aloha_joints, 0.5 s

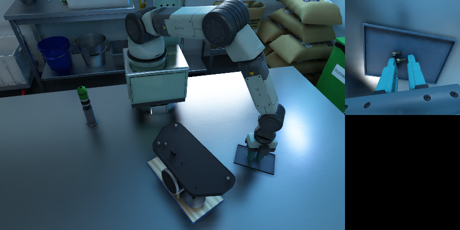R joints -32 66 11 84 -19 32 64, 425 313 775, 0 0 -100, 20 98 0, 22. Camera 883 -114 1517, -70 16 -69, 20 98 2
[-0.557, 1.153, 0.187, 1.462, -0.324, 0.555, 1.120, 0.24]

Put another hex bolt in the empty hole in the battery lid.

[-0.555, 1.136, 0.188, 1.475, -0.322, 0.560, 1.119, 0.00]
